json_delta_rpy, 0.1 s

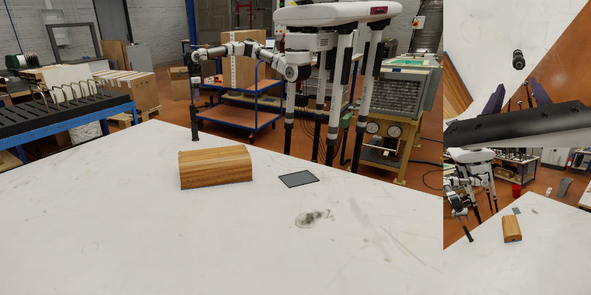R 634 -360 259, 0 0 -100, -41 -91 0, 52. Base. Camera 1323 1011 661, -47 -77 -42, -84 54 -5

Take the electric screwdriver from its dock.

{"arm": {"position": {"x": 5.7, "y": -5.7, "z": -2.6}, "rotation": {"roll": 0.0, "pitch": 0.0, "yaw": -1.8}}}
